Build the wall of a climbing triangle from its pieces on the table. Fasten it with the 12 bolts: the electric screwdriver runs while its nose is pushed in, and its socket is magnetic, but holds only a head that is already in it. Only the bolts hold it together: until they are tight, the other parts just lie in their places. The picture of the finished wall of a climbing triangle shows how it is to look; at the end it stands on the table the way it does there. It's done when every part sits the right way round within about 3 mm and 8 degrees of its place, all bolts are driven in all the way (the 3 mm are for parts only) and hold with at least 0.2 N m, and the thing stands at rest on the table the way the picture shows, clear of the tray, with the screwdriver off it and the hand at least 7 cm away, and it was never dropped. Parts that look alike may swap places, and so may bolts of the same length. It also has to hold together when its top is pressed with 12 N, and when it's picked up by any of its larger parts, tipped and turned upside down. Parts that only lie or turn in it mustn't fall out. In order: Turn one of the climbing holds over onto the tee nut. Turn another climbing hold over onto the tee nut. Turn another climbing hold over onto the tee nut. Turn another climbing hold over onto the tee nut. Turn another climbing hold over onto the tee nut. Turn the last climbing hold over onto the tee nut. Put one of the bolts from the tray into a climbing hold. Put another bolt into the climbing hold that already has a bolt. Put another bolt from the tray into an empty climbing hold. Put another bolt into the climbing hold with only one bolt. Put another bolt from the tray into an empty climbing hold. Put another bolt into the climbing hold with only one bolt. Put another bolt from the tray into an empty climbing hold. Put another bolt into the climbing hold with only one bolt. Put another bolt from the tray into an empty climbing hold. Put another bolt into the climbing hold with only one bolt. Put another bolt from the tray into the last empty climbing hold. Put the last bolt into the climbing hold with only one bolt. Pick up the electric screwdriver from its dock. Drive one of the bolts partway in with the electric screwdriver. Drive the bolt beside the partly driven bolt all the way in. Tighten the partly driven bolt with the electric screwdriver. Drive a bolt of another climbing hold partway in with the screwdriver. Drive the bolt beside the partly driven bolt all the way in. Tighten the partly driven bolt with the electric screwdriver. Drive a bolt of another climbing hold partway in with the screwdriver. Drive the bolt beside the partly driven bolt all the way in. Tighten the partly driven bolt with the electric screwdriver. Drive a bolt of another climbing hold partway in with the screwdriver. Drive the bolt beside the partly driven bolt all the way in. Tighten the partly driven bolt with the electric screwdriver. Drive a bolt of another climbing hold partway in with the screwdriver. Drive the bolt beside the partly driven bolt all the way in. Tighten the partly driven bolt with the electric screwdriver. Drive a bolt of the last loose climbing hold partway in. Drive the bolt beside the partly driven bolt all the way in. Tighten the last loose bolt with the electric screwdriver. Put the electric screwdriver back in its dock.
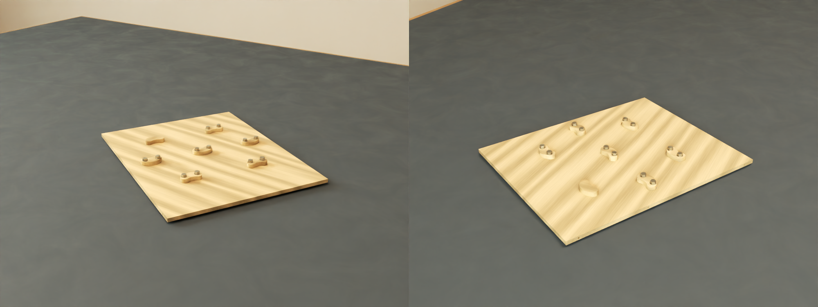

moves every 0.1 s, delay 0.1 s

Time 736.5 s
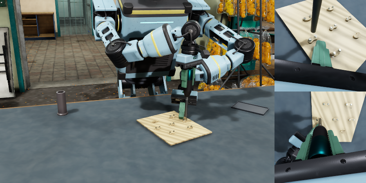C519 R551587520499600500428500431035e483559544 L547625526477558422404500528000e629565588

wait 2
R501500500
R503502503
R504503505
R504503506
R503503505
R502502504
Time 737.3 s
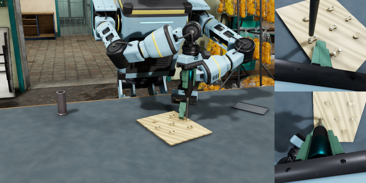C519 R552589522499600500428500431035e484560544 L547625526477558422404500528000e629565588

R502501502
R501502500
R500503499
R500502499
R500502500
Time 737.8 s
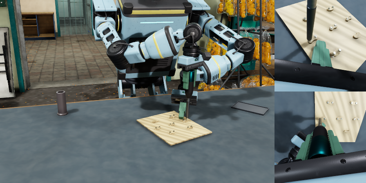C519 R553590523499600500428500431035e484561545 L547625526477558422404500528000e629565588

hold
R500501500
hold
hold
hold
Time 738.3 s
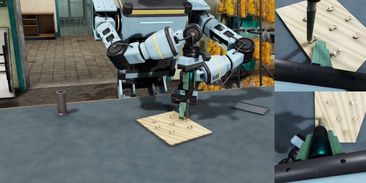C519 R553590523499600500428500431035e484561545 L547625526477558422404500528000e629565588

hold
Re506512507
hold
L501507501
R500497499 L501506501
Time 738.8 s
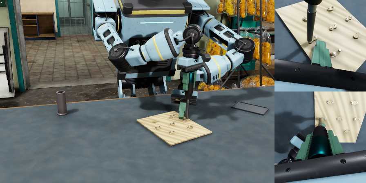C519 R553591523499600500428499431035e485564547 L547625526477558422404500528000e629565588

hold
hold
R501499499
hold
hold
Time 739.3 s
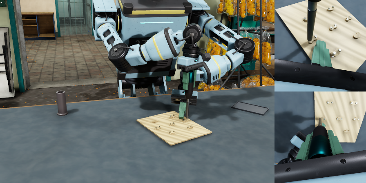C519 R553590523499600500428500431035e486564546 L547625526477558422404500528000e629565588

hold
hold
hold
hold
hold
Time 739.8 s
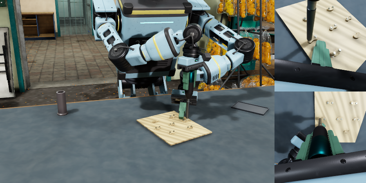C519 R553590523499600500428500431035e486564546 L547625526477558422404500528000e629565588

hold
R500501499
R500503499
R500505500
R500505500
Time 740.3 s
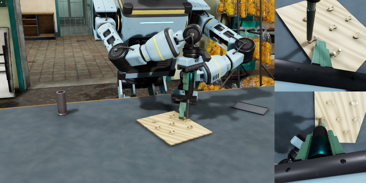C519 R553591523500600500428500431035e486564547 L547625526477558422404500528000e629565588

hold
hold
L501507500
R500504499
hold
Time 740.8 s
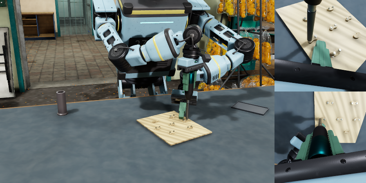C519 R553591523499600500428499431035e486564547 L547625526477558421404500528000e629565588

hold
L501506501
R501504500
hold
hold
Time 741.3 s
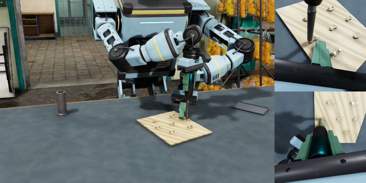C519 R553592523499600500428499431035e486564547 L547625526477558422404500528000e629565588

R500504499
hold
hold
hold
Re502506504
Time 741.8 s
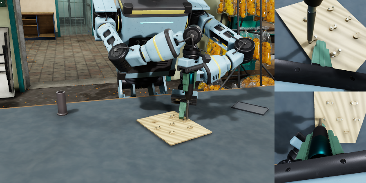C519 R553592523499600500428499431035e486564547 L547625526477558422404500528000e629565588

hold
hold
hold
R500505499 L501507501
hold
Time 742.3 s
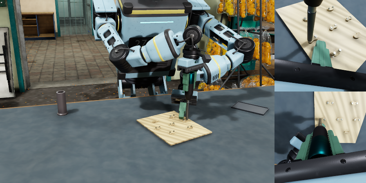C519 R553592523499600500428499431035e486565548 L547625526477558422404500528000e629565588

hold
hold
hold
R501505499
hold
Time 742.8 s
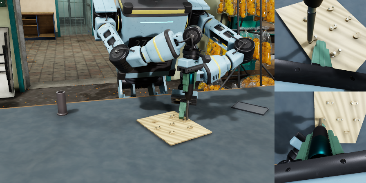C519 R553592523499600500428499431035e486566548 L547625526477557421404500528000e629565588

L501506500
hold
hold
hold
R500505499
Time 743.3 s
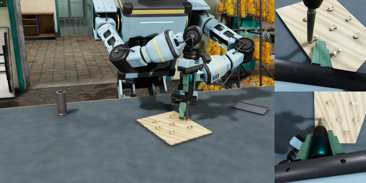C519 R553592523499600500428499431035e486566548 L547625526477558422404500528000e629565588

hold
hold
hold
hold
hold
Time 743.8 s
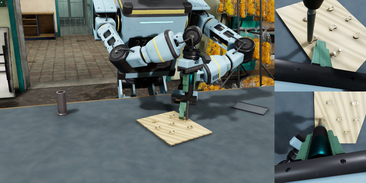C519 R553593523499600500428499431035e486566548 L547625526477558422404500528000e629565588

hold
R500505499
hold
hold
hold
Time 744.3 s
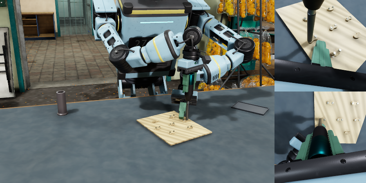C519 R553593523499600500428499431035e486566548 L547625526477558422404500528000e629565588

hold
R501505499
hold
hold
hold
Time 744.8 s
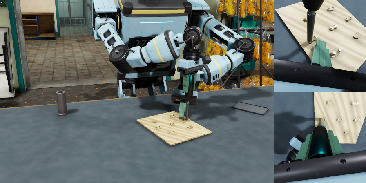C519 R553593523499600500428499431035e486566548 L547625526477558422404500528000e629565588

R500505500
hold
hold
hold
hold
